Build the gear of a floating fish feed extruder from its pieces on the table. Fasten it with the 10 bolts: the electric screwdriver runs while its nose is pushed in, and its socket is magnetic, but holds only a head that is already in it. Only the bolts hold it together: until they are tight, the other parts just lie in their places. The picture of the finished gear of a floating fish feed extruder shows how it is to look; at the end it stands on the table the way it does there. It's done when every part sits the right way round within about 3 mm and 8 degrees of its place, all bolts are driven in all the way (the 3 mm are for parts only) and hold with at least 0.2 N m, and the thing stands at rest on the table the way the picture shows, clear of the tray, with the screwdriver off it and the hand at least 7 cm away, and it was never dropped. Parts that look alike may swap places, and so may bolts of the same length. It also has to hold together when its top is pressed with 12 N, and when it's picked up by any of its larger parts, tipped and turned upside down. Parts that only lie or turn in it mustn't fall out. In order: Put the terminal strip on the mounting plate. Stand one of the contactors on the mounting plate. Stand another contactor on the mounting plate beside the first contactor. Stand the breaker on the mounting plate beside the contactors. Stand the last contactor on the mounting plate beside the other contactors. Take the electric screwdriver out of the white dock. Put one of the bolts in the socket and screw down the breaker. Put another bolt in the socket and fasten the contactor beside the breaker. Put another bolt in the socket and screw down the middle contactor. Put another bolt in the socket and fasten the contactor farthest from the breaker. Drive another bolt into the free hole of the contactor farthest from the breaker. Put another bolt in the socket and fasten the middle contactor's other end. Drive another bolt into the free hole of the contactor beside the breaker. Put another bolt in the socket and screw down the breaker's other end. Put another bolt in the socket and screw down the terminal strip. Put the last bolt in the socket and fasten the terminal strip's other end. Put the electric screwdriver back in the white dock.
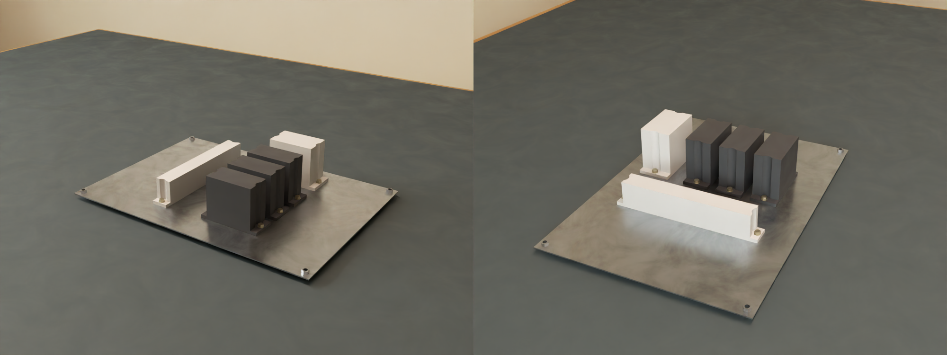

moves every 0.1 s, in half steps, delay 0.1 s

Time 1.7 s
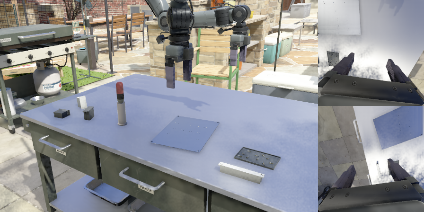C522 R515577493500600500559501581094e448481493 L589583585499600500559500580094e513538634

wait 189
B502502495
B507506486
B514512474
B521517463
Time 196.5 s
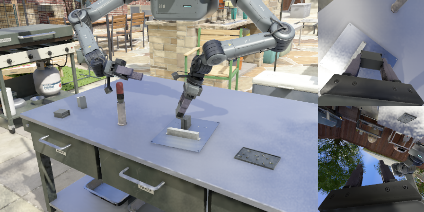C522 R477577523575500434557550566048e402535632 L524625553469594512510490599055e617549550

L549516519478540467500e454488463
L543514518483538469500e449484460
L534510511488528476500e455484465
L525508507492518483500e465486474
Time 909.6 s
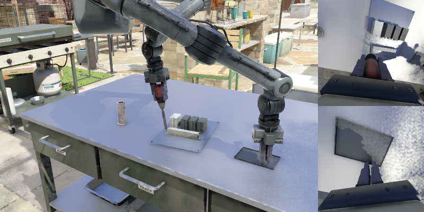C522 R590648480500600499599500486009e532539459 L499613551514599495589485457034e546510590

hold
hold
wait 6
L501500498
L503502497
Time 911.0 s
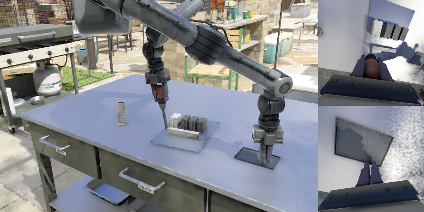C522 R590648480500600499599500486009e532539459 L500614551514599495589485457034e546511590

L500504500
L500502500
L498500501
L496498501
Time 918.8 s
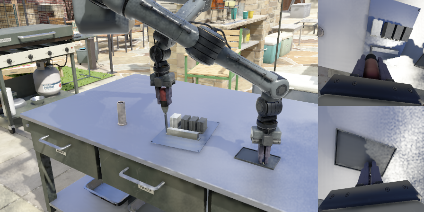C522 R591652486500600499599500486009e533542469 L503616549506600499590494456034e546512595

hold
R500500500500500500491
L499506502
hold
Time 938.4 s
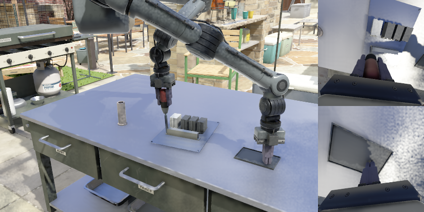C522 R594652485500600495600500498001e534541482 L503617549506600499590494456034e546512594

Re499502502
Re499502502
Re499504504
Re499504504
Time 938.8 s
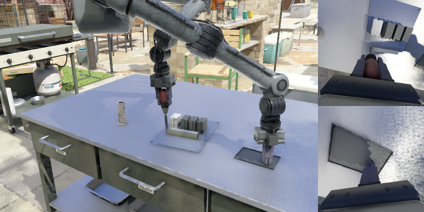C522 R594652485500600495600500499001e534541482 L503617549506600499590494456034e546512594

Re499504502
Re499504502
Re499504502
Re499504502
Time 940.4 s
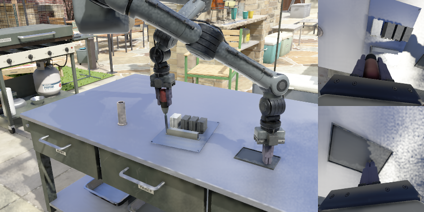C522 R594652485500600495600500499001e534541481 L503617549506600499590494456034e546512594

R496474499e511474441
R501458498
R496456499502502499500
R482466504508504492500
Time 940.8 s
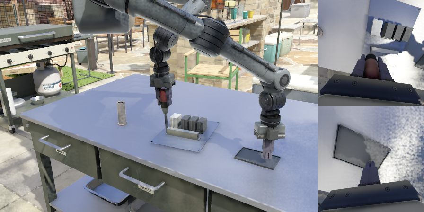C522 R594645485501600495600499498001e536535467 L503617549506600499590494456034e546512594

R472474505512508487500
R465478505515510481500
R455484513523514475500
R442492516531518469500
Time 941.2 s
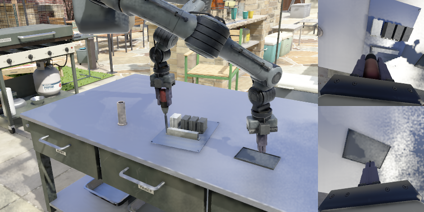C522 R586640487516599506598485489001e527533441 L503617549506600498590494456034e546512595

R433492518538518465500
R429488518543520464500
R428486516545520464500
R428486514547518463500
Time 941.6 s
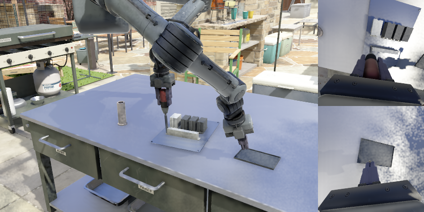C522 R571637490543585529588467467001e503535419 L503617549507600499590494456034e546512594

R428486516549516463500
R426486516550516466500
R424484515550514468500
R424482515550512468500
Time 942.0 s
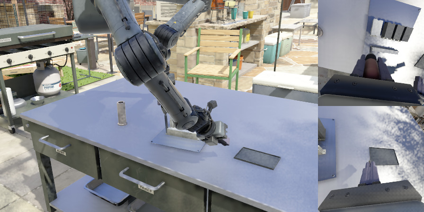C522 R554633493566557550574464443001e485540412 L503617549507600499590494456034e546512594

R422484513552510466500
R421486510554506469500
R433486518549504472500
R457486528542502476500e474570551
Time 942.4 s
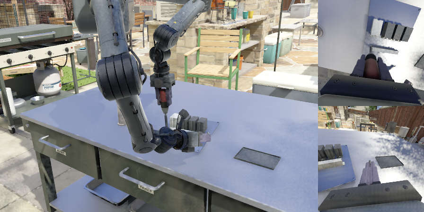C522 R539630496578519560563475426001e473552418 L503617549507600499590493456034e546512594

R487492532529500483500
R511498528
R516502517
hold
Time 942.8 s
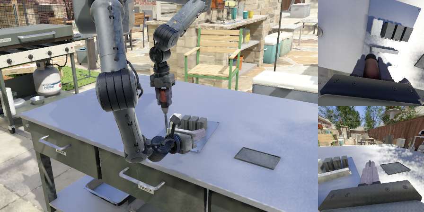C522 R539629501579505561561480423001e473560424 L503617549506600498590494456034e546512595

hold
hold
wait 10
L499500502
L501490502
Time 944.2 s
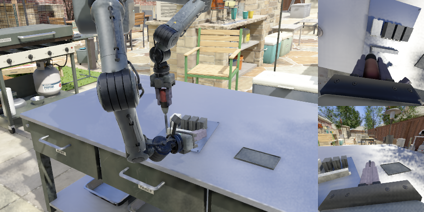C522 R539629501579505561561480423001e473560424 L503617549506600499590494456034e546512594

L501478502
L499466502e504470499
Re499500502 L498454499
L496440501
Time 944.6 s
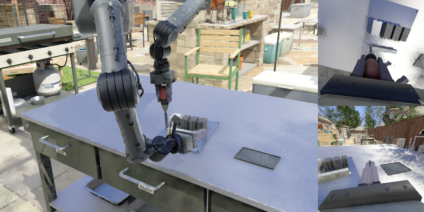C522 R539628501579505561561480423001e473559425 L503611549506600499590494456034e547507594

L502432494498506501500e504446507
L524434479496520501500
L547442463494534500500
L560450445490542499500
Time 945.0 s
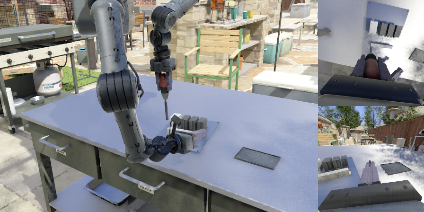C522 R539629501579505561561480423001e473560424 L506597546506600496585493447034e547495598

L566458439488546497500
L567460435489548495500e499466520
L568462437487548494500
L569464442487548494500e498472516
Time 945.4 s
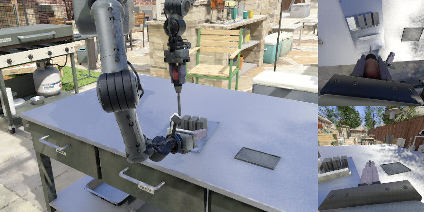C522 R539629501579505561561480423001e473560424 L520588533504599486560486422034e547488603

L566470447487546493500
L559480449490542491500
L544496458491532494500
L524512473495516497500
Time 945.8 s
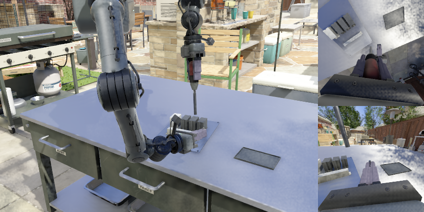C522 R539629502579505561561480423001e473560425 L534583521503597477531477408034e547485603

L507520487
L501512496
hold
hold
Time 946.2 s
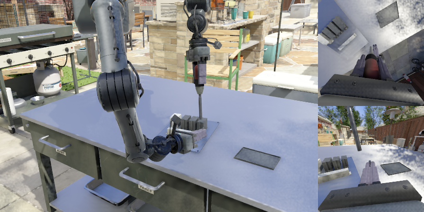C522 R539629502579505561561480423001e473560424 L536586518503597475527476407034e547488602

hold
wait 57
L501498498
L504502491
L508508479
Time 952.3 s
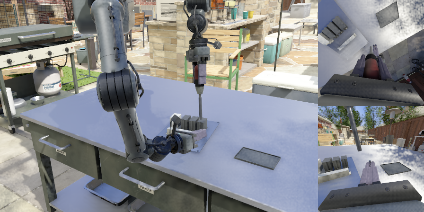C522 R539629502579505561561480423001e473560424 L536586518503597475527476407034e547488601

L509512473
L510514472
L506514479
L501512488
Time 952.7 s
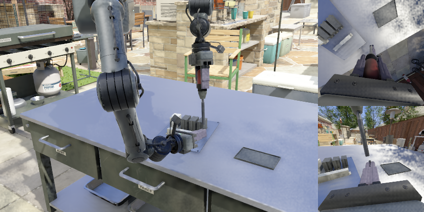C522 R539629501579505561561480423001e473560424 L538590512503597476527476407034e547491595

L500510494
L499508496
L499504498
L498502499
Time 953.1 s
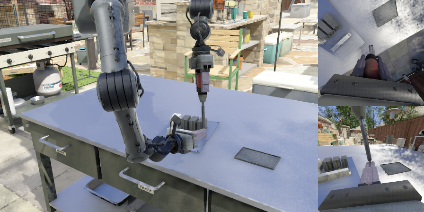C522 R539629501579505561561480423001e473560424 L538592511502597475527476407034e547492594

R500498500496502507500
R498500499490504514500
R499500498485506519500 L501498498
R497500497481506524500
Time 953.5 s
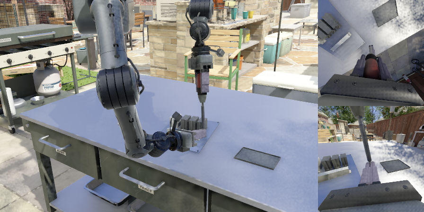C522 R539629501580517558561480423001e474555420 L538592511503597475527476407034e547492594

R495498497479506525500 L500500500
R497496497479506523500 L500500500498496501500
R498496499490502514500 L500502500499460512500e501512504
R499496502499500504500 L498502499498418522500
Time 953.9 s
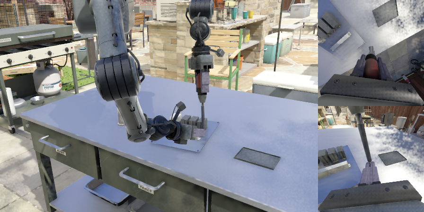C522 R538629501577538551561480423001e475549415 L538592511502597475540476411034e547493595

L499502498497400526500
L501500498499396529500e502538509
L501500498499396529500
L498500499497396528500
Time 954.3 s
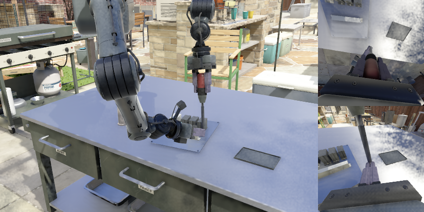C522 R538628501577538551561480423001e475548414 L537592510502597476594490467034e547502596

L498500499497396528500e499538512
L500500500497402526500
hold
L501502498498502499500
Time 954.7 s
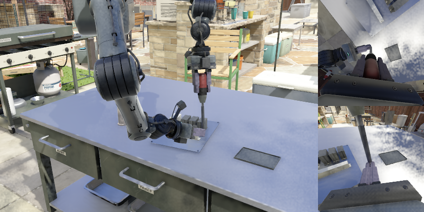C522 R538628501577538551561480423001e475549414 L537592510501597476595507530034e547509598

L500502500499518496500
hold
R500498500
hold
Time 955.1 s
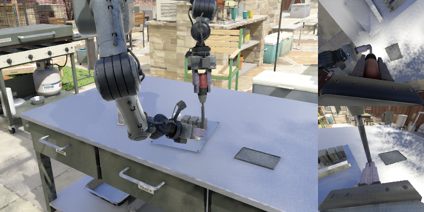C522 R538629501577538551561480423001e475549414 L537592510501597475597505522034e547508599

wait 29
R500500500500500500514
R500500500500500500508
hold
hold
L502500499
R500500500
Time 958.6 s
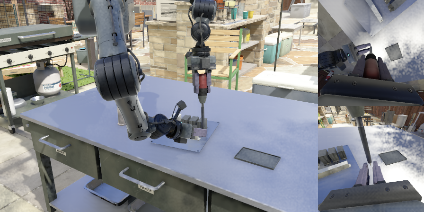C522 R538629501577538551561480423010e475549414 L537592510501597475597505522034e547509598

L500498500
hold
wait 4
L500492500
L499480502
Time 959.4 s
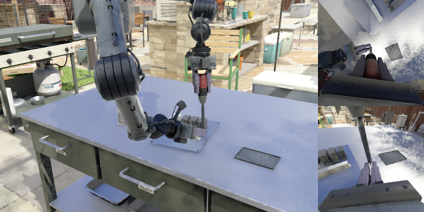C522 R538629501577538551561480423009e475549414 L537592510501597475597505522034e547508599

R497498497 L502474509502504501500
R488494491 L508474519506512500500
R477490484 L511486528511524499500
R464484478 L516506535516538500500e500472492
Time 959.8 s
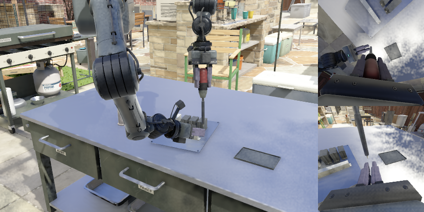C522 R535627499577538551561480423009e473547413 L539587514499598480599504512034e547504600

R455480474 L520520541520546501500
R456480472 L522524541520550501500e497458470
R461484477e484482481 L522528541520550503500
R475488483 L523530539517548507500e496480468
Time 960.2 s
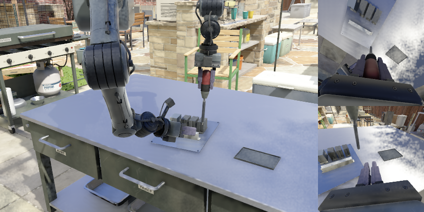C522 R525623493577538551561480423009e469540410 L543593523493600497597506476034e547497594

R486494492e493498488 L512540534514540508500
L509544519509524504500e495512472
R498502499e500506494 L499554510507512506500
L499548502503504503500e497526481
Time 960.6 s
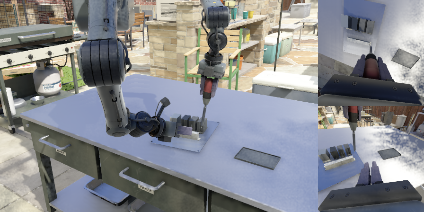C522 R523622492577538551561480423009e468539409 L545603528487599507589515457034e546500588

L495546503501500502500
R500496500 L497528503
L499520504
hold
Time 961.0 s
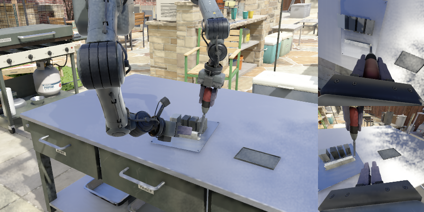C522 R524622492577538551561480423009e468540407 L544611529486599508589516457034e546505587

hold
hold
hold
hold
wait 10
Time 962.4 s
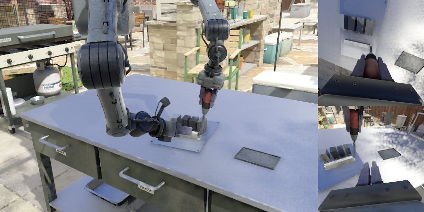C522 R524622492577538551561480423009e468540408 L544611529486599508589516457034e546505587

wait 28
L500500500
L498502499
L496506501
L493506502
L495504505
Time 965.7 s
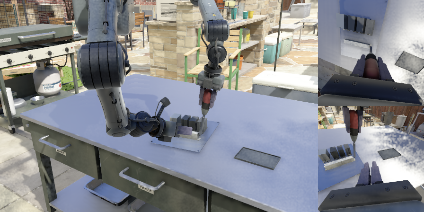C522 R524622492577538551561480423009e468540407 L543613529486599508589516457034e546506587

L497504503
L500504500
L501502498
L502502501
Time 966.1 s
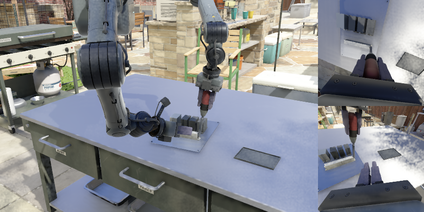C522 R523622492577538551561480423009e468540407 L543614530486599508589516457034e545507587

L502502501
L504500499
L505500497
hold
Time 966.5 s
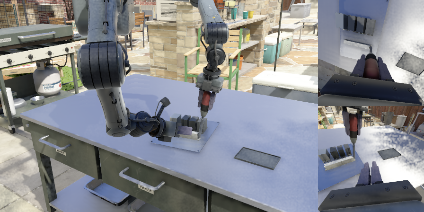C522 R523622492577538551561480423009e468540408 L543614529486599508589516457034e545507586

hold
L498496501
L496496501
L498498501
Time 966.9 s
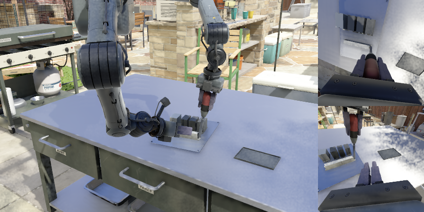C522 R523622492577538551561480423009e468540407 L543614530486599508589516457034e545507587

L502500501
L504502499
L505500497
L505498497
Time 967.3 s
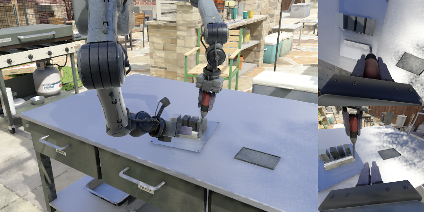C522 R523622492577538551561480423009e468540408 L543615530486599508589516457034e545508586

L498498499498500493500
L490498506496500491500
L488498507495500488500
L488498505495500488500
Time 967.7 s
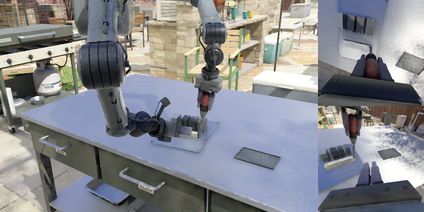C522 R523622492577538551561480423009e468540407 L542615530490599506589512457034e546507589

L493498502
hold
L502498501498500499500
hold
